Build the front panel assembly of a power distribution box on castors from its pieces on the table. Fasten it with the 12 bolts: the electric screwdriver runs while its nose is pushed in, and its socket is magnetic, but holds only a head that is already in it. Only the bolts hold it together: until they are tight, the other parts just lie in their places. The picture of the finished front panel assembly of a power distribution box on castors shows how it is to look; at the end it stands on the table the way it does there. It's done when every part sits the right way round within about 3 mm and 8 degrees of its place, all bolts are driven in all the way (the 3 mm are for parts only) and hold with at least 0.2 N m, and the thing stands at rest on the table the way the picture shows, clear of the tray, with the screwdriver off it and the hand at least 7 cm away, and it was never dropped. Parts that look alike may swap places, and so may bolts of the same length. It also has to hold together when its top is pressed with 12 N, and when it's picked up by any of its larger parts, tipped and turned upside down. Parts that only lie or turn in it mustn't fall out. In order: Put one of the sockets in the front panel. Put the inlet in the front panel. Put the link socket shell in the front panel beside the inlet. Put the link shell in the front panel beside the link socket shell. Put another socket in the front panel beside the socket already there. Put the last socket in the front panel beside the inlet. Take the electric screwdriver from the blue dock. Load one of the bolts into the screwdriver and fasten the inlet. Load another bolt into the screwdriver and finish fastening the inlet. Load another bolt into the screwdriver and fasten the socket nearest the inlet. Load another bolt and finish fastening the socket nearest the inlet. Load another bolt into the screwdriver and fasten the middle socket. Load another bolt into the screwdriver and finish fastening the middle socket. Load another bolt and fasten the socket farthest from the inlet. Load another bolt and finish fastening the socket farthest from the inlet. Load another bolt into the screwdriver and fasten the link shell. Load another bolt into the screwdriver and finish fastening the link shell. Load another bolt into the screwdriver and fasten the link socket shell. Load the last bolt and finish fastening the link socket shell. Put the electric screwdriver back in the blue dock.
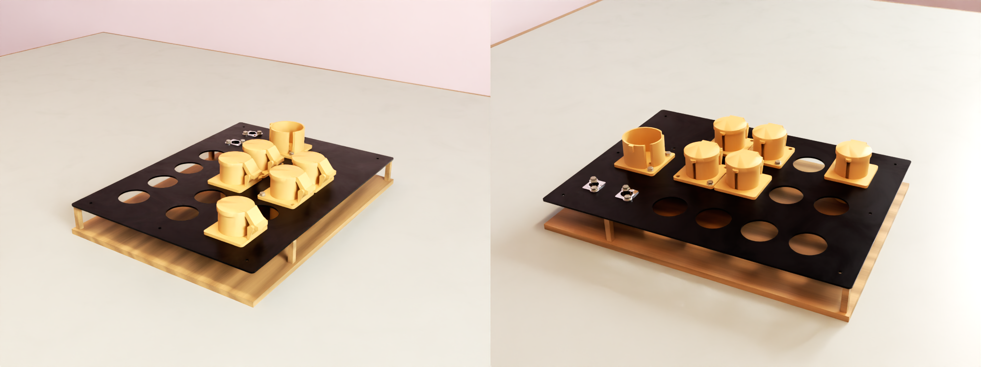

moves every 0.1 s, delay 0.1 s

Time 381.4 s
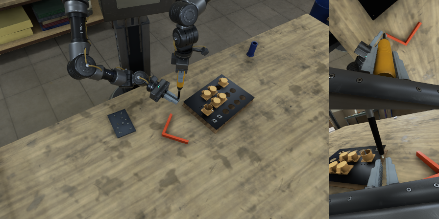C553 R523735439584518449448500415009e414693452 L523694439500600500488500401030e561606484

L500496501
hold
hold
hold
hold
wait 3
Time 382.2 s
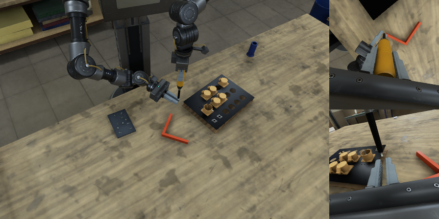C553 R523735439584518449448500415009e414693452 L523693439500600500488500401030e561605484

hold
hold
hold
hold
hold
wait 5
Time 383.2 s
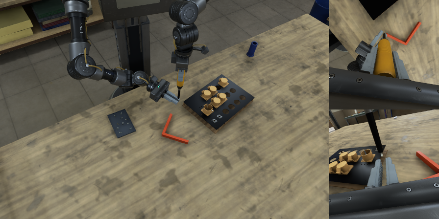C553 R523735439584518449448500415009e414693452 L523693439500600500488500401030e561605484

hold
hold
hold
hold
hold
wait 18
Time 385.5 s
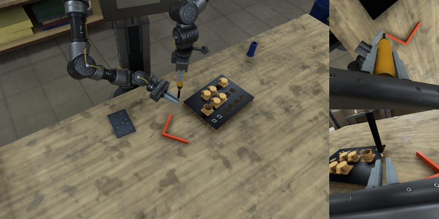C553 R523735439584518449448500415009e414693452 L523693439500600500488500401030e561605484

hold
hold
hold
hold
hold
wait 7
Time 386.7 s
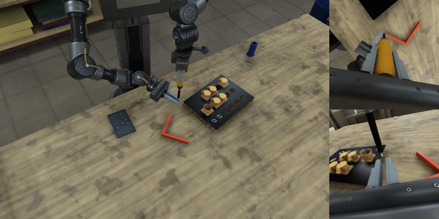C553 R523735439584518449448500415009e414693452 L523693439500600500488500401030e561605484

hold
hold
hold
hold
hold
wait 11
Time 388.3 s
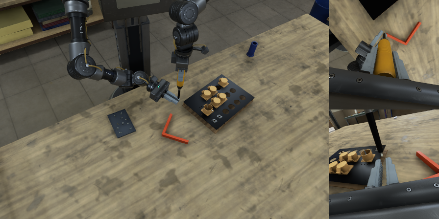C553 R523735439584518449448500415009e414693452 L523693439500600500488500401030e561605484

hold
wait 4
R497499502 L503498501
R492498504 L508498501
R485498506502499500503 L519499503
R479499507507498501503 L531500505
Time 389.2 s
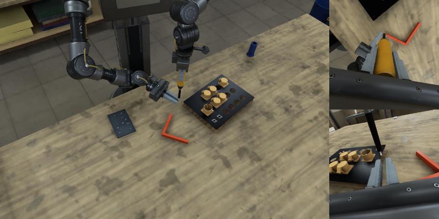C553 R522735439584518449448501415009e413693452 L524693439500600500488500401030e562605484

R477501504513497502503 L542503507e528499514
R478503501518497502496 L550508509
R479505498520496502500 L553511510
R479506498521496503500 L555512511
R479506497521496503500e478468486 L549513510
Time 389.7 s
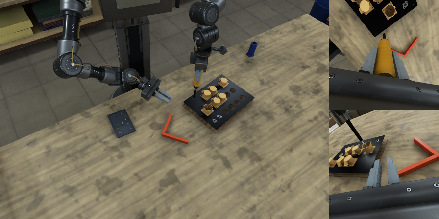C553 R512736441586530458452519414009e401686447 L544696442499600500488500401030e577606491

R479506498521497504500 L538517509
R479506498521499505500 L524521506
R478506497521500506500 L511525504
R478505497520502506500 L502522501
R478504496519503507500 L499518499e497509495
